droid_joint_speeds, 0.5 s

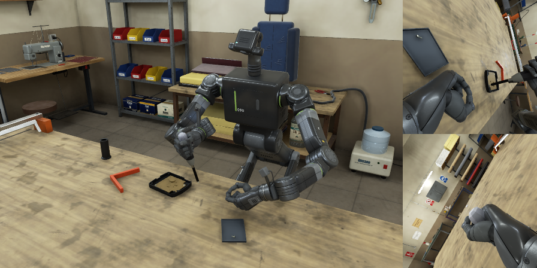R joints 59 13 -52 101 -18 -62 154, 658 23 237, 71 70 4, 70 -70 -14, 0, tips 35 64 103, 20 37 69, 6 35 69, -9 31 65, -21 29 64. L joints 56 34 -34 65 109 -78 38, 570 144 67, -45 -88 -12, -76 32 56, 0, tips 16 -41 106, 19 -50 107, 7 -45 62, -10 -43 56, -22 -42 51. Torso joints 184. Base. Camera 1522 623 734, -78 -49 -39, -53 85 -2

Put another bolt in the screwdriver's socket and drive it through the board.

[-0.15, 0.04, 0.07, 0.00, -0.56, -0.04, -0.10, 1.00, -0.001, 0.002, -0.001, 0.000, 0.000, 0.000, 0.000, 0.000, 0.000, 0.000, 0.000, 0.000, 0.000, 0.000, 0.000, 0.00, 0.00, 0.00, 0.00, 0.00, 0.00, 0.00, 1.00, 0.000, 0.000, 0.000, 0.000, 0.000, 0.000, 0.000, 0.000, 0.000, 0.000, 0.000, 0.000, 0.000, 0.000, 0.000, 0.000, 0.000, 0.000, 0.000]
